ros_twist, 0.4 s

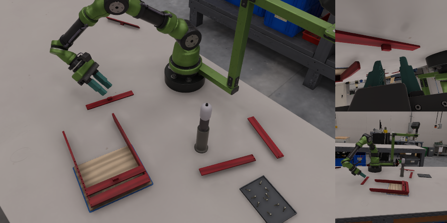R 308 -119 55, -35 66 -67, -88 -47 1, 31. Camera 744 731 910, -45 -51 -73, -75 67 0

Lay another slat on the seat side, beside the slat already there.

twist: {linear: {x: -0.007, y: 0.011, z: 0.003}, angular: {x: 0.09, y: -0.75, z: 1.07}}
gripper: {position: 0.035}
